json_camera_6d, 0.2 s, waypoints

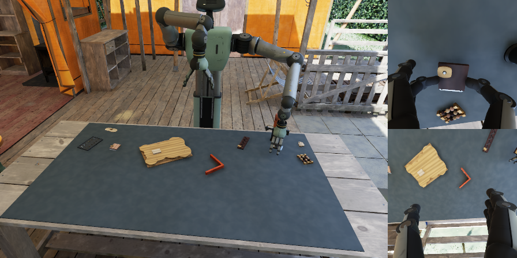R 25 -234 1306, 0 85 52, 99 6 -9, 126, tips 0 -75 145, 23 74 147, 0 74 147, -23 74 147. L 544 112 1621, -2 87 49, 48 -42 77, 45, tips 0 32 130, 23 -78 145, 0 -30 131, -23 -77 145. Base. Camera 987, 0 -86 -52
{"right": {"position": [0.025, -0.234, 1.306], "rotation": [0.107, -0.516, 0.850, 0.994, 0.060, -0.089], "gripper": 0.126, "thumb": [0.000, -0.075, 0.145], "index": [0.023, 0.074, 0.147], "middle": [0.000, 0.074, 0.147], "ring": [-0.023, 0.074, 0.147]}, "left": {"position": [0.544, 0.112, 1.621], "rotation": [-0.878, -0.249, 0.409, 0.479, -0.420, 0.771], "gripper": 0.045, "thumb": [0.000, 0.032, 0.130], "index": [0.023, -0.078, 0.145], "middle": [0.000, -0.030, 0.131], "ring": [-0.023, -0.077, 0.145]}, "base": [0.000, 0.000, 0.000]}

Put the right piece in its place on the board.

{"right": {"position": [0.020, -0.234, 1.306], "rotation": [0.108, -0.515, 0.850, 0.994, 0.056, -0.092], "gripper": 0.126, "thumb": [0.000, -0.075, 0.145], "index": [0.023, 0.074, 0.147], "middle": [0.000, 0.074, 0.147], "ring": [-0.023, 0.074, 0.147]}, "left": {"position": [0.541, 0.111, 1.620], "rotation": [-0.878, -0.245, 0.412, 0.479, -0.421, 0.770], "gripper": 0.030, "thumb": [0.000, 0.023, 0.126], "index": [0.023, -0.078, 0.145], "middle": [0.000, -0.016, 0.125], "ring": [-0.023, -0.077, 0.145]}, "base": [0.000, -0.033, 0.000]}
